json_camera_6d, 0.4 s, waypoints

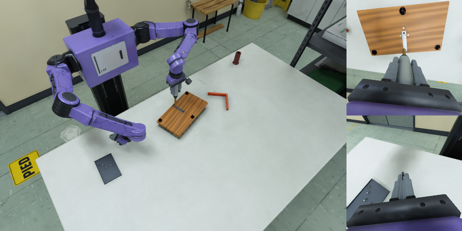R -328 118 1183, -75 18 63, 31 -75 58, 3. L 14 -139 1244, 0 61 79, -79 48 -37, 32. Base. Camera 1088, 0 -61 -79
{"right": {"position": [-0.328, 0.118, 1.183], "rotation": [-0.580, -0.634, -0.512, 0.310, -0.753, 0.580], "gripper": 0.003}, "left": {"position": [0.014, -0.139, 1.244], "rotation": [0.609, 0.630, -0.482, -0.793, 0.481, -0.374], "gripper": 0.032}, "base": [0.000, 0.000, 0.000]}

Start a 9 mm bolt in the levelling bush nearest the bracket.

{"right": {"position": [-0.311, 0.084, 1.195], "rotation": [-0.194, -0.849, -0.491, 0.887, -0.365, 0.281], "gripper": 0.005}, "left": {"position": [0.014, -0.139, 1.244], "rotation": [0.609, 0.628, -0.484, -0.793, 0.481, -0.373], "gripper": 0.000}, "base": [0.000, 0.000, 0.000]}
